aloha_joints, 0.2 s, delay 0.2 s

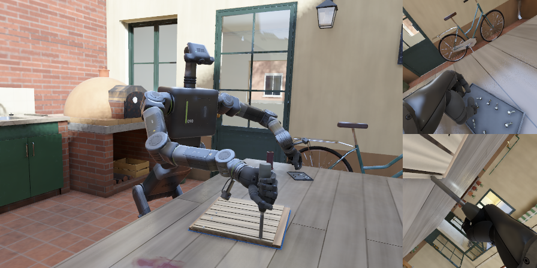R joints 61 22 -47 51 -9 -24 -35, 799 -307 914, 75 -65 -11, 62 76 -19, 0, tips 35 63 103, 20 36 70, 5 35 70, -9 30 67, -21 29 65. L joints 38 73 -56 112 36 -105 150, 365 502 789, 20 15 -97, 34 -94 -7, 4, tips 18 -33 106, 18 -61 108, 6 -44 74, -10 -40 66, -21 -39 59. Torso joints 258. Base. Camera 1284 -923 1198, -77 62 -14, 62 78 3
[0.655, 1.266, -0.979, 1.951, 0.620, -1.833, 2.624, 0.05, 0.018, -0.033, 0.106, 0.018, -0.061, 0.108, 0.006, -0.044, 0.074, -0.010, -0.040, 0.066, -0.021, -0.039, 0.059, 1.065, 0.390, -0.815, 0.898, -0.151, -0.412, -0.615, 0.00, 0.035, 0.063, 0.103, 0.020, 0.036, 0.070, 0.005, 0.035, 0.070, -0.009, 0.030, 0.067, -0.021, 0.029, 0.065, 0.258, 0.000, 0.000, 0.000]

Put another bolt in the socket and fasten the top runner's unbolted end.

[0.656, 1.265, -0.979, 1.950, 0.620, -1.834, 2.623, 0.04, 0.018, -0.033, 0.106, 0.018, -0.061, 0.108, 0.006, -0.044, 0.074, -0.010, -0.040, 0.066, -0.021, -0.039, 0.059, 1.054, 0.378, -0.798, 0.880, -0.195, -0.397, -0.597, 0.00, 0.034, 0.065, 0.102, 0.022, 0.046, 0.055, 0.005, 0.043, 0.058, -0.010, 0.042, 0.051, -0.023, 0.041, 0.048, 0.257, 0.000, 0.000, 0.000]
